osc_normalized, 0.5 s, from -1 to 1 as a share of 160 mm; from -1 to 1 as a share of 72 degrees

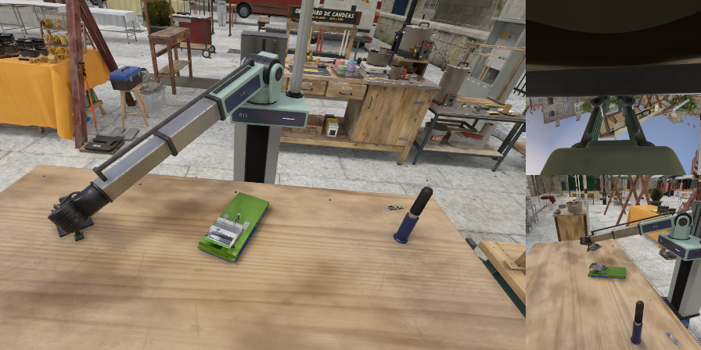R 584 -628 23, -69 -54 -47, 62 -79 0, 11. Base. Camera 1270 -1 686, -82 3 -57, -1 100 8

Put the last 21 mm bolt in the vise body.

[-0.001, 0.000, -0.008, 0.000, 0.000, 0.000, 0.89, 0.000, 0.000, 0.000]
